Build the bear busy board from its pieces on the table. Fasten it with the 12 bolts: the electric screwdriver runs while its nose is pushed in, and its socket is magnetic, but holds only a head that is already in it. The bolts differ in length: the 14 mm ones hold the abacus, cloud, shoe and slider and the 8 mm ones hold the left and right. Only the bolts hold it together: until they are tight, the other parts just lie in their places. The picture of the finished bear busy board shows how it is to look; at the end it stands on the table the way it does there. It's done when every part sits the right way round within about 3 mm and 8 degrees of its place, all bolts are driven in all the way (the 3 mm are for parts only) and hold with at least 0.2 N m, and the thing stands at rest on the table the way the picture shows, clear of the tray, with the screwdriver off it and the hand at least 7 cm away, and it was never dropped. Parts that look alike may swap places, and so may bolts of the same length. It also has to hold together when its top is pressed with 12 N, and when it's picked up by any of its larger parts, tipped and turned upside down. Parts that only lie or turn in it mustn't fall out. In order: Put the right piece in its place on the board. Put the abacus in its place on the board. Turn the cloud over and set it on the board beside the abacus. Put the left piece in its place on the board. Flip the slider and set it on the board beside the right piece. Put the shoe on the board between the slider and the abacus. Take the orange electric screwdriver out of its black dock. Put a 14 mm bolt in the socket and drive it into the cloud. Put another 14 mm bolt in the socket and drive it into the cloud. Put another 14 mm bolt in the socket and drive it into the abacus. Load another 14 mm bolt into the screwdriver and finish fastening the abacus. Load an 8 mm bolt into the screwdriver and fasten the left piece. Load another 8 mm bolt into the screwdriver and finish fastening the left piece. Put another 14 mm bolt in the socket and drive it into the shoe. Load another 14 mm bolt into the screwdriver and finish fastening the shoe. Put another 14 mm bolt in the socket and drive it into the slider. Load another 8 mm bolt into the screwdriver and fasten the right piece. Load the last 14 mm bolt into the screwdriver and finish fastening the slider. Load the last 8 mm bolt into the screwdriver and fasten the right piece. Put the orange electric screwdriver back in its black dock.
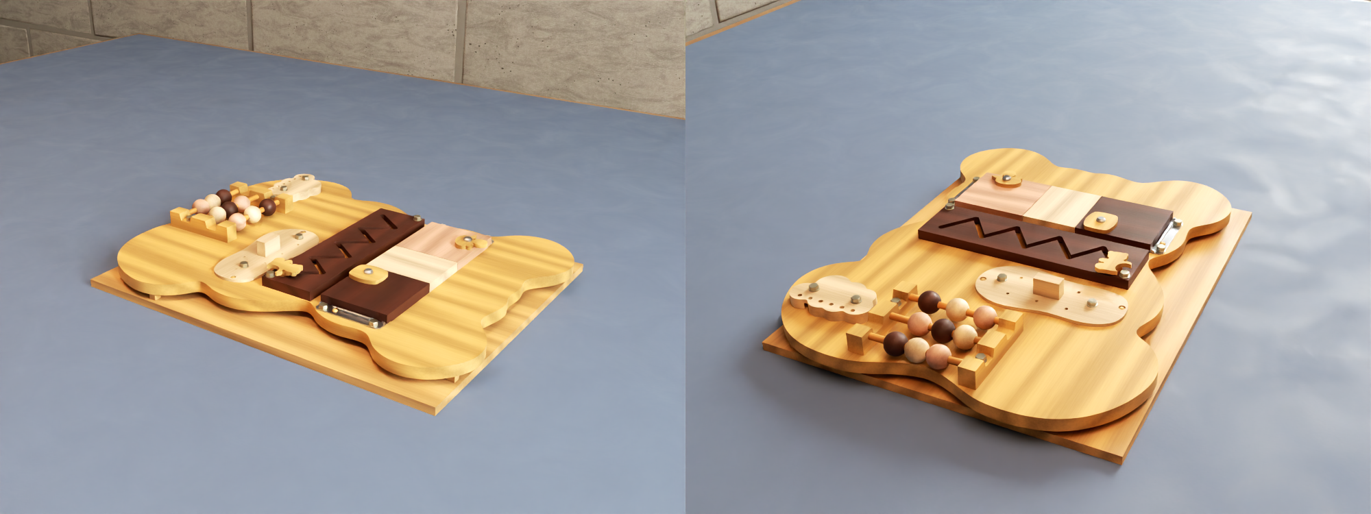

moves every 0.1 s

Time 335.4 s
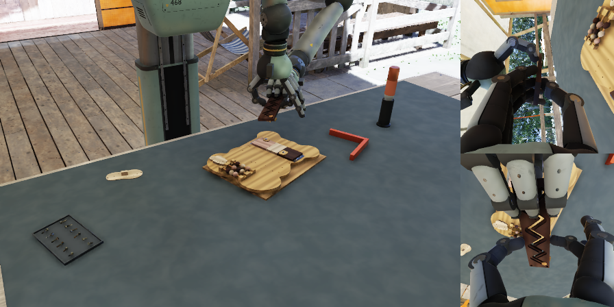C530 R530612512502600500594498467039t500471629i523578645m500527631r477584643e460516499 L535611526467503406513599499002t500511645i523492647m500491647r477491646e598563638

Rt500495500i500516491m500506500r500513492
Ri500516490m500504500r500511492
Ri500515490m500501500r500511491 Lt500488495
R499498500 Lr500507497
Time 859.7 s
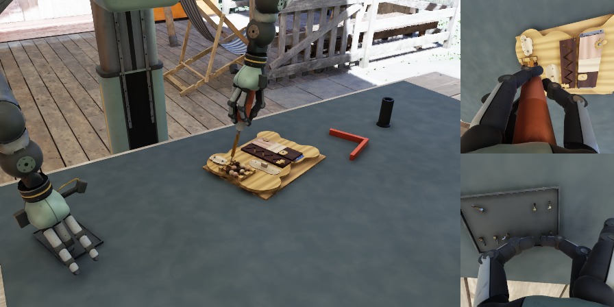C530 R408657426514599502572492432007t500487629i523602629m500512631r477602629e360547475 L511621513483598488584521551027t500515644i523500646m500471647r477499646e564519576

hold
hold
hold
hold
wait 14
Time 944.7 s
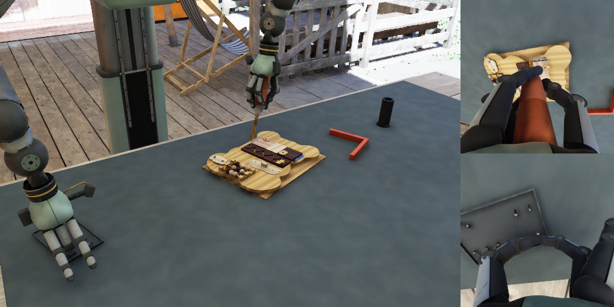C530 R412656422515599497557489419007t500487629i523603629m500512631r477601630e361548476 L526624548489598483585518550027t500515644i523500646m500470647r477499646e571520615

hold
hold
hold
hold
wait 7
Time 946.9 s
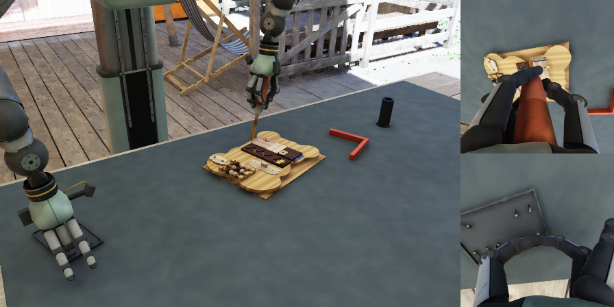C530 R412656423515599497557489419007t500487629i523603629m500512631r477601630e361548476 L526624548489598483585518550027t500515644i523500646m500470647r477499646e571520615

hold
hold
hold
hold
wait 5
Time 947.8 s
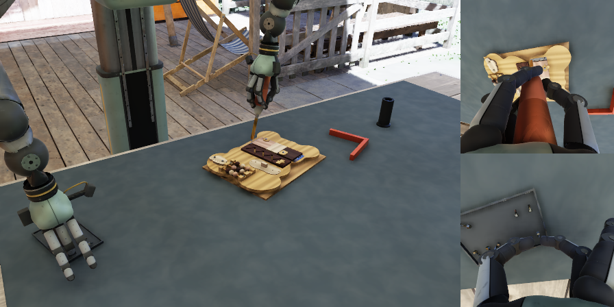C530 R412656423515599497557489419007t500487629i523603629m500512631r477601630e361548476 L526624548489598483585518550027t500515644i523500646m500470647r477499646e571520615

hold
hold
hold
hold
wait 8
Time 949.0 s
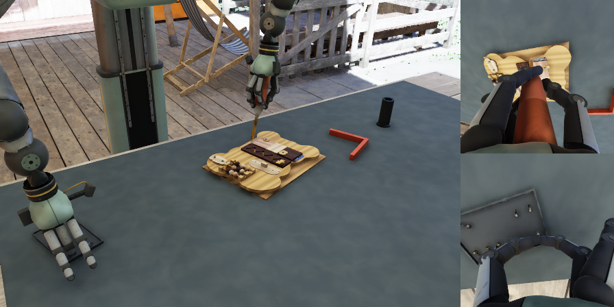C530 R412656423515599497557489419007t500487629i523603629m500512631r477601630e361548476 L526624548489598483585518550027t500515644i523500646m500470647r477499646e571520615

hold
hold
hold
hold
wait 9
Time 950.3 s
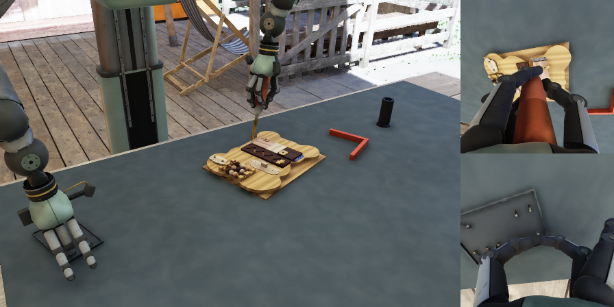C530 R412656423515599497557489419007t500487629i523603629m500512631r477601630e361548476 L526624548489598483585518550027t500515644i523500646m500470647r477499646e571520615

L500501501499500500500
L501503501
L500503501
hold
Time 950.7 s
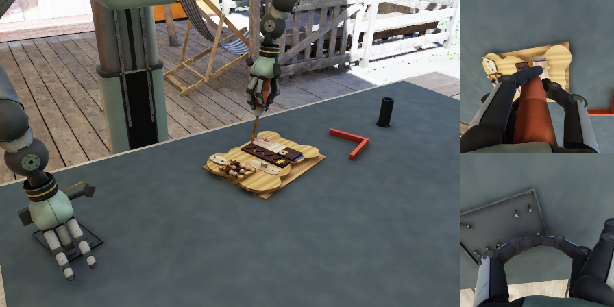C530 R412656423515599497557489419007t500487629i523603629m500512631r477601630e361548476 L526626548489598483585519550027t500515644i523500646m500470647r477499646e571520615

L499499501501500499500
L498498500502500499500
L496497498503500497500
L495497497504500496500
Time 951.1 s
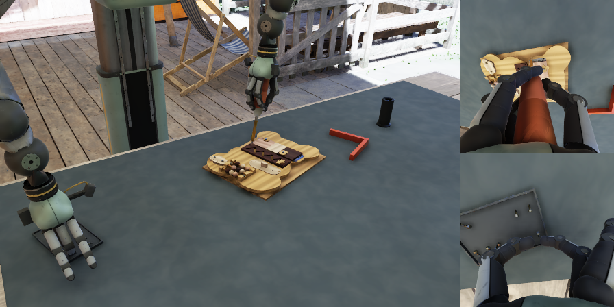C530 R412656423515599497557489419007t500487629i523603629m500512631r477601630e361548476 L525625547492599486585514550027t500515644i523500646m500470647r477499646e571520611

L493496495506500495500
L492496493507500494500
L492497492507500493500
L493497493506500493500
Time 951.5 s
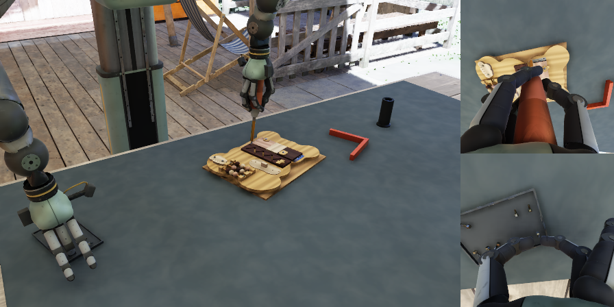C530 R412657422515599497557489419007t500487629i523603629m500512631r477601630e361548476 L522625544501600496586501551027t500515644i523500646m500470647r477499646e570520595

L492498493506500494500
L493498494506500494500
L496498497504500496500
L498498500
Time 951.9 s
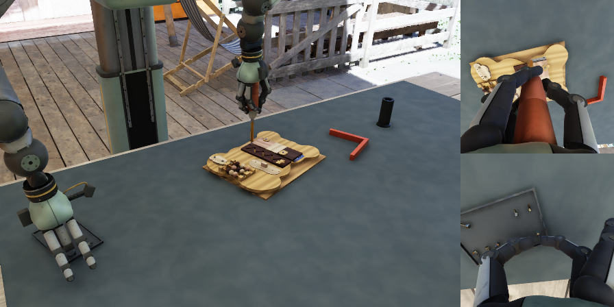C530 R412657422516599497557489419007t500487629i523603629m500512631r477601630e361548476 L520624542508600503586492551027t500515644i523500646m500470647r477499646e566520581

hold
hold
hold
hold
hold
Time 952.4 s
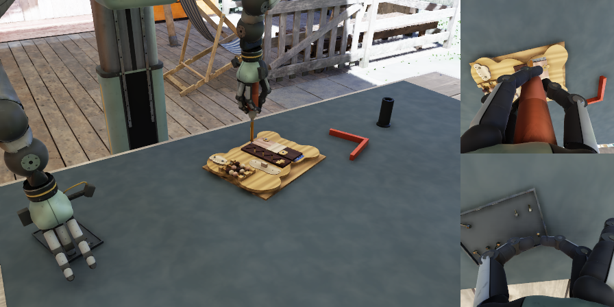C530 R412657422516599497557489419007t500487629i523603629m500512631r477601630e361548476 L520624542508600503586492551027t500515644i523500646m500470647r477499646e565520581

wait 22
L500498501
L500497501
L500495501
L500494501
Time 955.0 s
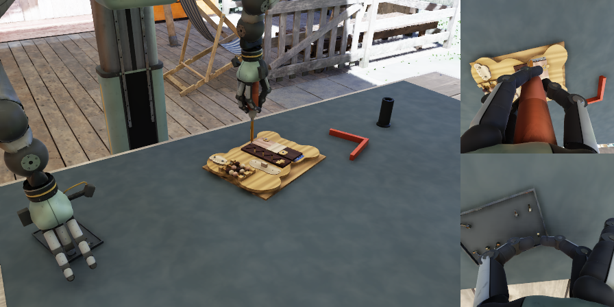C530 R412657422516599497557489419007t500487629i523603629m500512631r477601630e361548476 L520624542508600503586492551027t500515644i523500646m500470647r477499646e566520581

L501495502499500501500
L504497505496500504500
L507500509493500507500
L509501513491500508500
